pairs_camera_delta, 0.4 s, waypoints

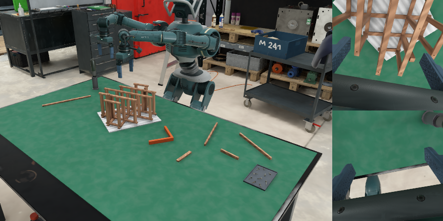R -402 -374 1949, -1 90 44, -76 -29 58, 110. L -227 -214 1642, -1 89 45, -41 41 -82, 110. Base. Camera 821, 1 -90 -44

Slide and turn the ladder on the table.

R: position x=+0 y=+0 z=+0 rotation rx=+0.0 ry=-0.1 rz=+0.0 | L: position x=+0 y=+41 z=+21 rotation rx=+0.0 ry=+0.0 rz=-0.1 grip=-26
